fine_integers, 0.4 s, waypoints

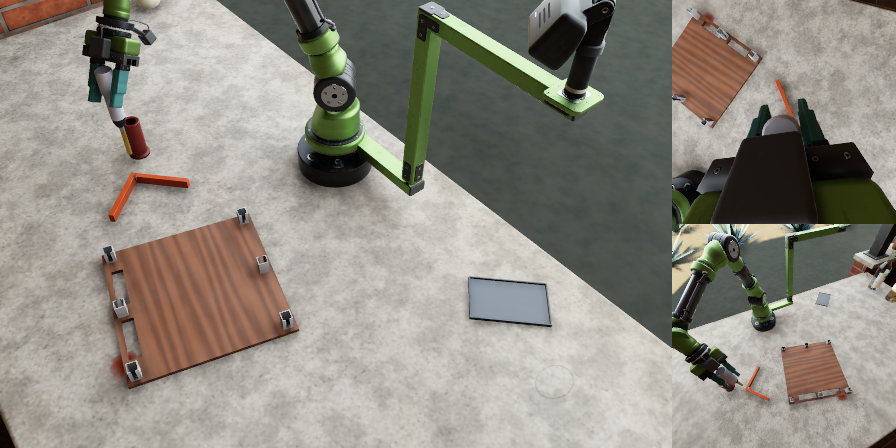R 396 -223 227, 50 30 -81, 50 -86 -1, 39. Camera 659 857 970, -41 -54 -74, -79 61 0
39566,-22307,22744,-27437,-7388,-8809,3916

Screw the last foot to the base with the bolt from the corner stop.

40485,-20672,18966,-27607,-7391,-8798,2902
